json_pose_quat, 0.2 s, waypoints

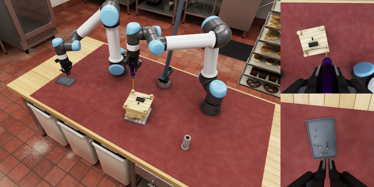R 392 -690 92, -1 7 -100, -100 -9 0, 6. L 329 -98 340, 0 -1 -100, 0 -100 1, 30. Camera 1221 484 1143, -62 -36 -70, -52 86 2
{"right": {"position": [0.392, -0.690, 0.092], "rotation": [0.024, -0.736, 0.676, 0.028], "gripper": 0.006}, "left": {"position": [0.329, -0.098, 0.340], "rotation": [0.007, 1.000, 0.000, 0.002], "gripper": 0.030}}

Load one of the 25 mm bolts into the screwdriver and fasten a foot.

{"right": {"position": [0.392, -0.710, 0.060], "rotation": [0.003, -0.740, 0.673, 0.008], "gripper": 0.008}, "left": {"position": [0.329, -0.098, 0.341], "gripper": 0.020}}
